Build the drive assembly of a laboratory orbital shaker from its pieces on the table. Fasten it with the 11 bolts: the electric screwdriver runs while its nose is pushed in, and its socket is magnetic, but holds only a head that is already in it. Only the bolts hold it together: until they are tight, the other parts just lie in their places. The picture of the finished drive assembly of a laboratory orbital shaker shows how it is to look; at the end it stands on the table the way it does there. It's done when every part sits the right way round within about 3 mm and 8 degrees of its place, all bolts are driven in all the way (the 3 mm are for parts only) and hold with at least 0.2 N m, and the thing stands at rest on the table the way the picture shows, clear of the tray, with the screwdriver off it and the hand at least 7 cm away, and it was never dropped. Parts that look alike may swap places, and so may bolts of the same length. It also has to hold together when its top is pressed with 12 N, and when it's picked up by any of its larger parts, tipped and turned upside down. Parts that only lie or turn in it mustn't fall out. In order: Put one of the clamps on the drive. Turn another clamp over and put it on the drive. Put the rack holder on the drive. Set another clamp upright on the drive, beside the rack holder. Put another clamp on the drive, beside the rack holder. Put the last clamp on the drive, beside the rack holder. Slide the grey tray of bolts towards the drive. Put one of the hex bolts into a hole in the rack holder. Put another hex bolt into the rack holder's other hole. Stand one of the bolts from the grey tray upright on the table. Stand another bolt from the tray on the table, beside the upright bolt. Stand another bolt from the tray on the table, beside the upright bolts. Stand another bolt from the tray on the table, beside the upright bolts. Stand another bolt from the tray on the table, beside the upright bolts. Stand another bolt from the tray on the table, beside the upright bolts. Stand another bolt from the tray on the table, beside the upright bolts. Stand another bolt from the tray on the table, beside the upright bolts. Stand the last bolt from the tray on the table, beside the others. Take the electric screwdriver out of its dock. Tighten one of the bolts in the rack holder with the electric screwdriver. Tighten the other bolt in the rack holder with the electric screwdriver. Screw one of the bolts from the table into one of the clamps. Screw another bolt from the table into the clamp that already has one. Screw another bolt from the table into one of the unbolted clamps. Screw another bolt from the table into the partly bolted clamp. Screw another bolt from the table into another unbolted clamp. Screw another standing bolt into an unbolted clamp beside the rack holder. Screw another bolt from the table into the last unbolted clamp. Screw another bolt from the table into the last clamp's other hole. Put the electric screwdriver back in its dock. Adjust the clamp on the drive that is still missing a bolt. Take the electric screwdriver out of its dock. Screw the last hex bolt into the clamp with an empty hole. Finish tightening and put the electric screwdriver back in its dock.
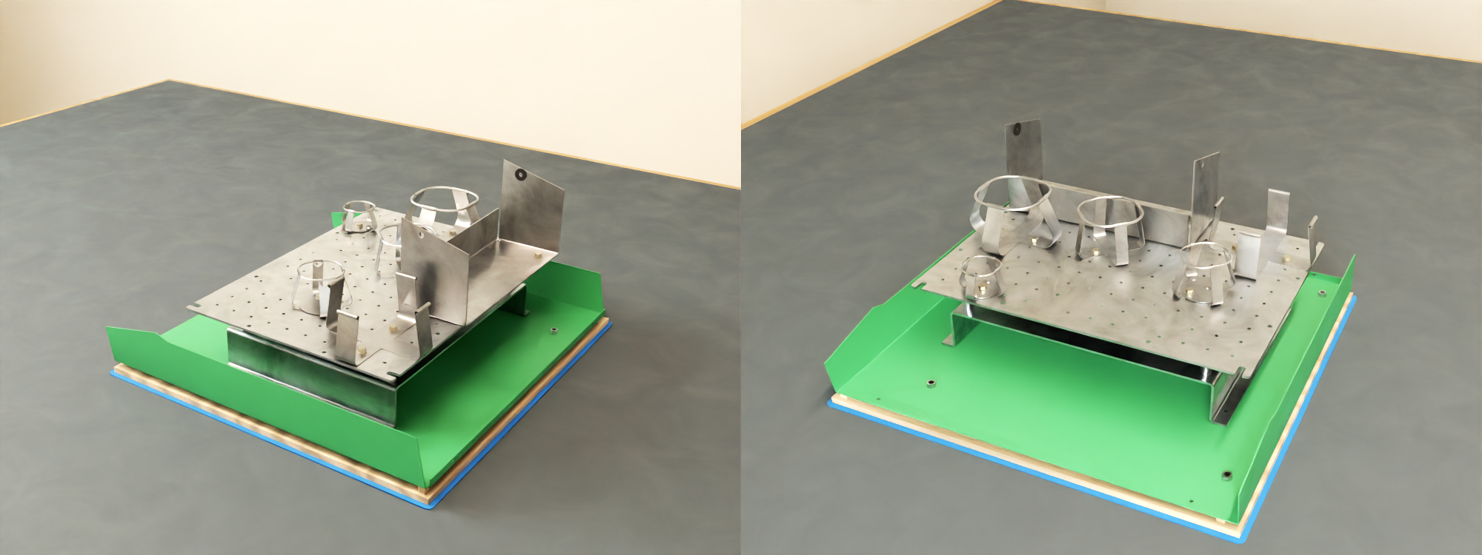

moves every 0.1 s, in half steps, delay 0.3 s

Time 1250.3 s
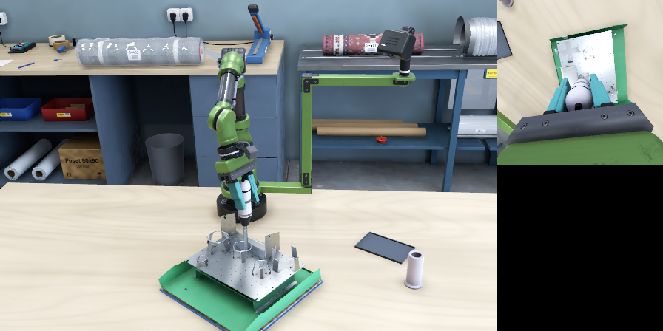C526 R494675543525594478434500425039e486603631

hold
hold
hold
hold
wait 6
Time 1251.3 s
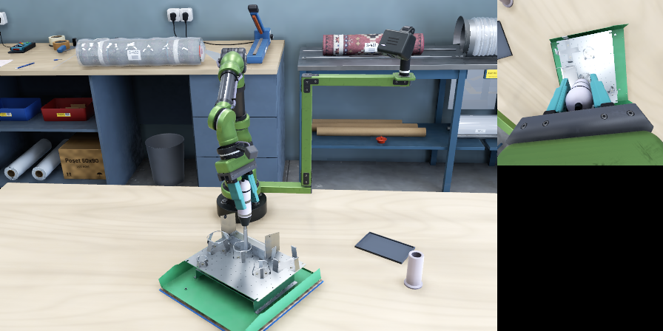C526 R494675543525594478434500425039e486603631

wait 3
R501504498
R501514498
R501518498501500498500
R501510498
hold
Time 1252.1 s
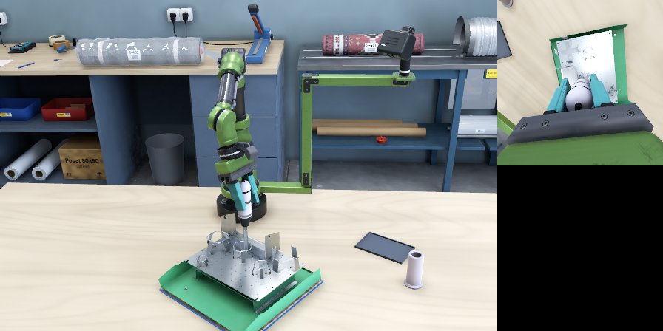C526 R494676543525594478434500425039e486603631

hold
hold
hold
hold
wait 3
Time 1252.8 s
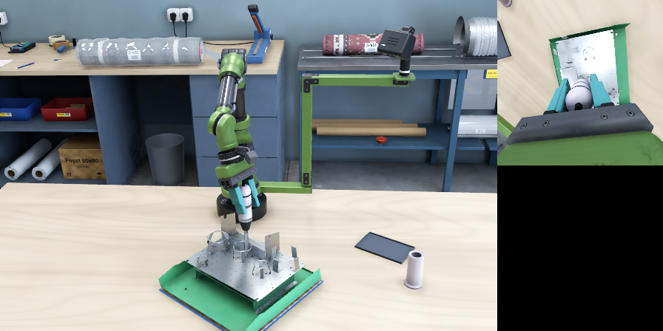C526 R495678543526594478434501425039e487603630

hold
hold
hold
hold
R499498502
R501498502498500501500
R501498502
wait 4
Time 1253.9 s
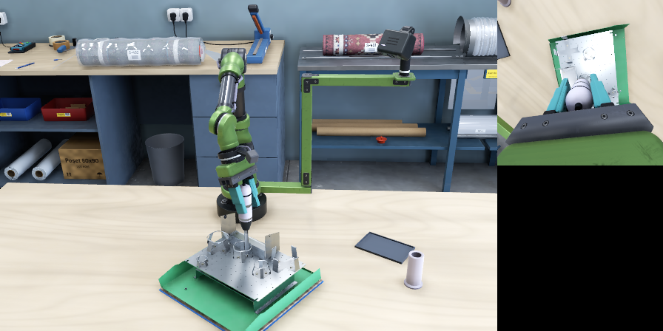C526 R495678543525594477434499425039e486603631

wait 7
R500502500
R500506500
hold
hold
hold
hold
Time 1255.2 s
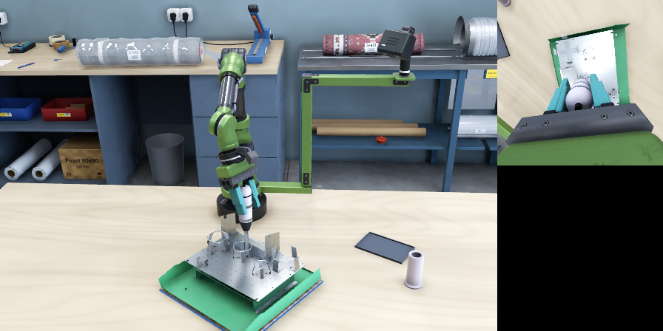C526 R495679543525594477434499425039e487603631

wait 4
R500500500
R500504500
R500506500
hold
R500500500
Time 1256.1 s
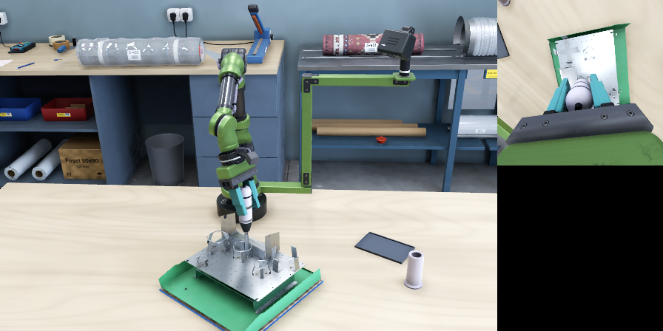C526 R495680543525594477434499425039e487603630

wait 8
R500502500
R500504500
R500506500
R500508500
R500508500
hold
